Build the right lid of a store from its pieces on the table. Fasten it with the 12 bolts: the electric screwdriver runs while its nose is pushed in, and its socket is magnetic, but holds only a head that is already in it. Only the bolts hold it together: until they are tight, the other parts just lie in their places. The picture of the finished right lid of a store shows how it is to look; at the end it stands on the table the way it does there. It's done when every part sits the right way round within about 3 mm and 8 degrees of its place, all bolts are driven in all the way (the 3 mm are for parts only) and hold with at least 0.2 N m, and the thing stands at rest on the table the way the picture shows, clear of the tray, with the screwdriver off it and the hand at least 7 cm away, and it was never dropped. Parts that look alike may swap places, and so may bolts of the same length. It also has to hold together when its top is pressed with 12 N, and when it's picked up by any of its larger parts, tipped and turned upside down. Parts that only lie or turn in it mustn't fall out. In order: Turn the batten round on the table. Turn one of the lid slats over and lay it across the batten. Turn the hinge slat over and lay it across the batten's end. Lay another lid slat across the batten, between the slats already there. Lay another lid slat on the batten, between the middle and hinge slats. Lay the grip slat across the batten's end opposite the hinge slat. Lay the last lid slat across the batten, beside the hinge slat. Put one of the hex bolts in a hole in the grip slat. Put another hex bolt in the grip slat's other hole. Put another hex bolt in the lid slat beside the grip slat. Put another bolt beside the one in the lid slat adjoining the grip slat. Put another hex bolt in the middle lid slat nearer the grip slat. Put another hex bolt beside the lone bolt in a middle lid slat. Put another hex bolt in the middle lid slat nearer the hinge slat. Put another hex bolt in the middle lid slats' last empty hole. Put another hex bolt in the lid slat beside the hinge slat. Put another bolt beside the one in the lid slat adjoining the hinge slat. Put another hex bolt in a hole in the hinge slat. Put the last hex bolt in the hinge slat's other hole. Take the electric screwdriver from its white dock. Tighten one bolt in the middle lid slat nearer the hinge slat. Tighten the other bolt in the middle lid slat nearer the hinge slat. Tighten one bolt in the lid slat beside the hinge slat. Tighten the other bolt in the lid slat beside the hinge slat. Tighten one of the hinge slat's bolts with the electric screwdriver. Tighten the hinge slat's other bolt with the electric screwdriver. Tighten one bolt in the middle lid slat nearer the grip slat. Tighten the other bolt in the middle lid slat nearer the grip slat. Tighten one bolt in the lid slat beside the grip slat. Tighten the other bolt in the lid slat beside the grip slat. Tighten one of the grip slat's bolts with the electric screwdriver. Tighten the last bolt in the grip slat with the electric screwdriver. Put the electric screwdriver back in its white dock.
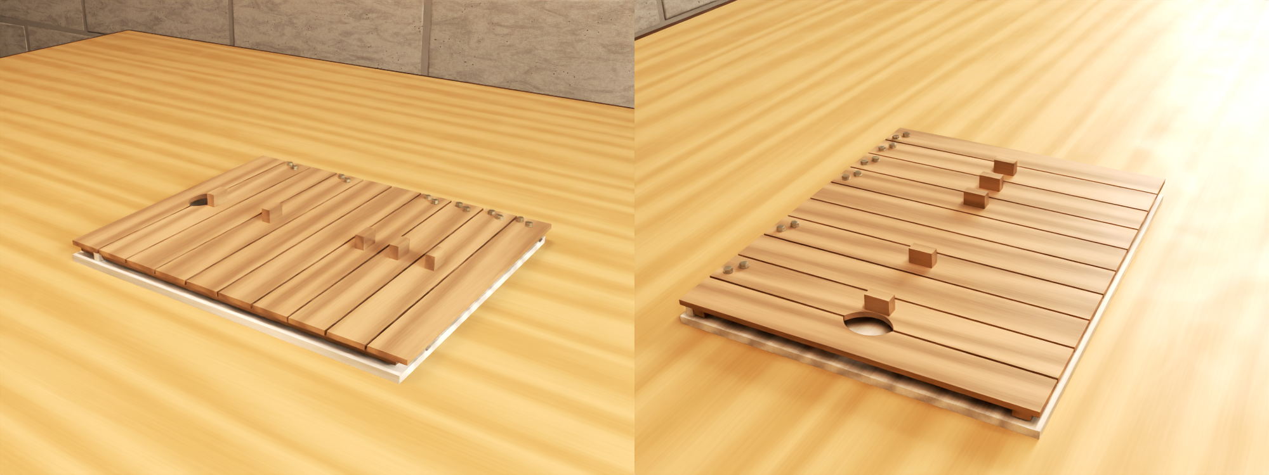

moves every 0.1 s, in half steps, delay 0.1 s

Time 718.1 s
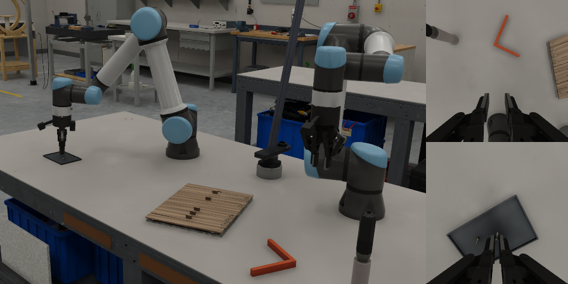C517 R348666751494600500471499596006 L578608569500600498425501566028

R500510500
R500508500
R500506500
hold
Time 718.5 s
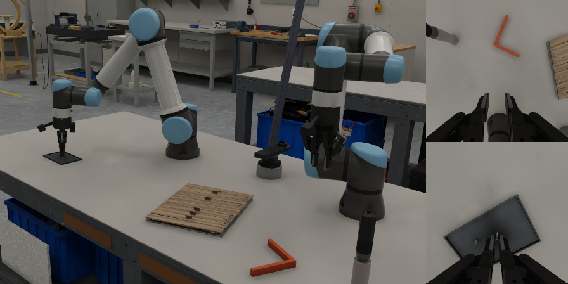C517 R348668751494600500471499596006 L578608569500600498425501566028

R502504501
hold
hold
hold
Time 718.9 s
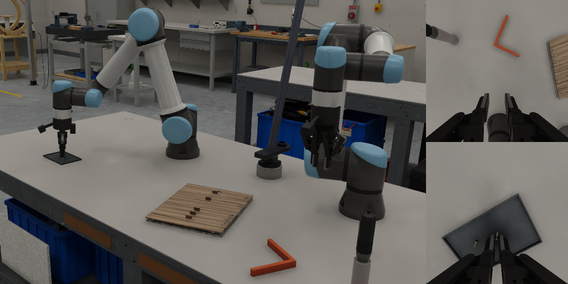C517 R348669751494600500471499596006 L578608569500600498425501566028

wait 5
R501500498500500500505
hold
R500500500
hold
R500498500
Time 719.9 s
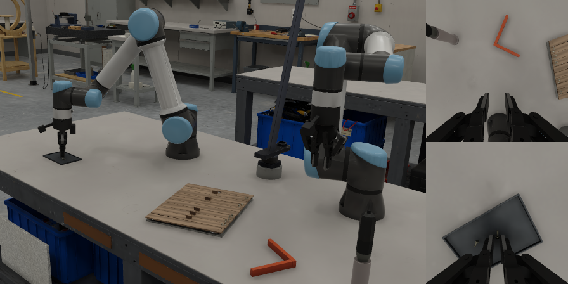C517 R348669751494600500471499596011 L578608569500600498425501566028

R498494499
R496484499
R490472497
R485466494
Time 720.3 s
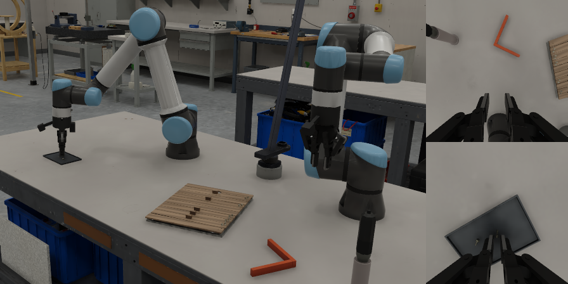C517 R347665751494600500471499596011 L578608569500600498425501566028

R483474494
R483484495
R488494497
R494502498
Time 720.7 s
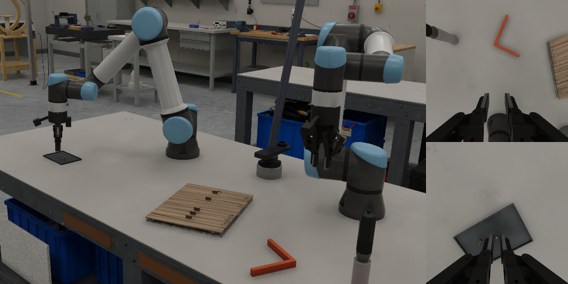C517 R344661750494600500471499596011 L578608569500600498425501566028

hold
hold
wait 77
R504506501500502500500
R512512503500504500500
